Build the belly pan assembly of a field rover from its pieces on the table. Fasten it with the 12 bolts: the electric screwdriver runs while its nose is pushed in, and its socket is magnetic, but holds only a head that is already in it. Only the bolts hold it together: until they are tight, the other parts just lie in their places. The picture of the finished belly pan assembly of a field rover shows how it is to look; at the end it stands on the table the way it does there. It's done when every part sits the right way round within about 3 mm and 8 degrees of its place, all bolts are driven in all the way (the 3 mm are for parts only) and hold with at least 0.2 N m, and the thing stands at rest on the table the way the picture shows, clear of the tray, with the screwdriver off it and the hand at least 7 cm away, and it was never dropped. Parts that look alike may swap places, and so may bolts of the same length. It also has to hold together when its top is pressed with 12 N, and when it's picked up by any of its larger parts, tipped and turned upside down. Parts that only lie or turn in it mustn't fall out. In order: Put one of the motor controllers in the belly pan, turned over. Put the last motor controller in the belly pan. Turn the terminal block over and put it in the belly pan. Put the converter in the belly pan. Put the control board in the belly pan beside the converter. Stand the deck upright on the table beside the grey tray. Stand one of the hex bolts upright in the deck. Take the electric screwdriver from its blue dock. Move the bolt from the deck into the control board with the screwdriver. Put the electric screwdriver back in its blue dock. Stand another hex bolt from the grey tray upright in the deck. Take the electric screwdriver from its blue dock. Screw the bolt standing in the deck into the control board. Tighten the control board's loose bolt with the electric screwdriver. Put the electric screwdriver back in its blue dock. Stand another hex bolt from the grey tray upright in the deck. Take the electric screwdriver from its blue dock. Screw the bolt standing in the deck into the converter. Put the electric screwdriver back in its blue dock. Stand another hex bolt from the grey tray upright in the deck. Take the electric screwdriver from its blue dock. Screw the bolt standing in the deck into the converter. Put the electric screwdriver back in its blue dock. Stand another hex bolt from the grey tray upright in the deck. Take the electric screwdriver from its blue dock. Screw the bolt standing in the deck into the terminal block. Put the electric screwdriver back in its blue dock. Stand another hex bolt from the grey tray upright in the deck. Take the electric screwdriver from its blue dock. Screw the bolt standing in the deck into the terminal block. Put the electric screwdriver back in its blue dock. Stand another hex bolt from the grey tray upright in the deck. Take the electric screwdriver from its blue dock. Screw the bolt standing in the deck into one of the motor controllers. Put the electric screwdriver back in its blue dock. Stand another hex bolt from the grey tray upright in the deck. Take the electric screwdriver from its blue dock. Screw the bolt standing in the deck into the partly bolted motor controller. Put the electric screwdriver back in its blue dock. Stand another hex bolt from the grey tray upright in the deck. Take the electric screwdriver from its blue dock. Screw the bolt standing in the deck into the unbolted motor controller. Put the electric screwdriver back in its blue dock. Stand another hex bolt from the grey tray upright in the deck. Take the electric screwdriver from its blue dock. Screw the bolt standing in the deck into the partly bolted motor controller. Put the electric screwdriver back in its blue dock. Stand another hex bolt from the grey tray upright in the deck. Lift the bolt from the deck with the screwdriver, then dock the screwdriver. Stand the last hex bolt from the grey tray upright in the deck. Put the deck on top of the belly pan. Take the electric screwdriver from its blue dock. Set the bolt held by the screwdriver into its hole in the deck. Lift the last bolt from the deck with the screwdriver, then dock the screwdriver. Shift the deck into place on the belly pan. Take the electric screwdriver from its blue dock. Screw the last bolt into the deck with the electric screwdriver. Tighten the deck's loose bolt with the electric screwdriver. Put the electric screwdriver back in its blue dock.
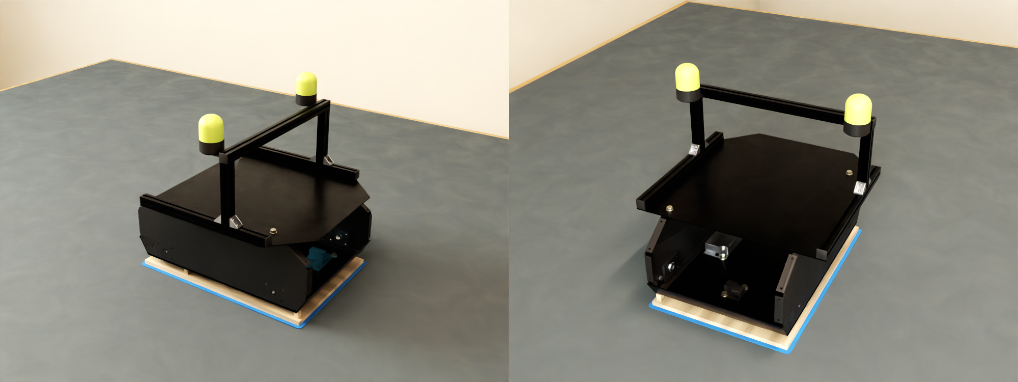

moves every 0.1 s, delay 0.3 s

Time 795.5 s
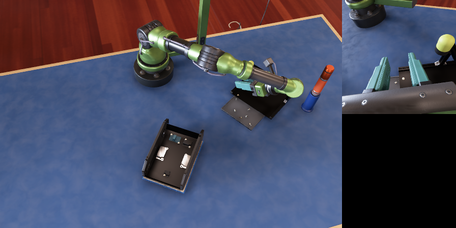C555 R567746463436553556565500576038e531693439

R515459498489495486500
R519461497489494485504
R524463495489493483500
R529466493488493481506
R534469491488493480500e505492516
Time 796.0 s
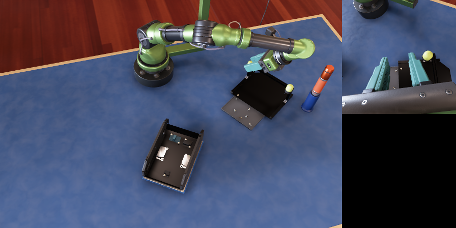C555 R573723462447576538558500581038e526674447

R537472490488493479500
R541478489488493479500
R544483489489492479504
R547489488490493479500
R549495486491494479500
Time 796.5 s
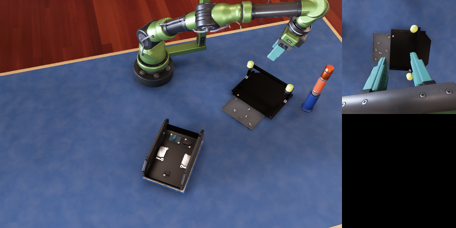C555 R588707458473595515548500588044e528667457

R550503486492494480500
R549508487494494482503
R546511489495495484500
R541513491495496486500
R532512493497497490500
